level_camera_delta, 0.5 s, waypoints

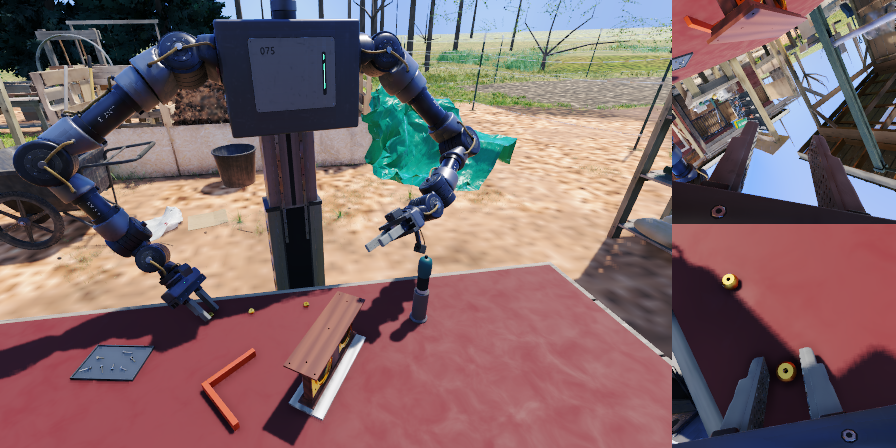R -364 647 686, 61 77 -17, -26 0 -97, 28. L 89 422 667, -71 9 -70, 50 -64 -58, 44. Base. Camera 665, -1 48 88, 100 2 0

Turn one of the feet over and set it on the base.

R500503500 L500500500 B500500500
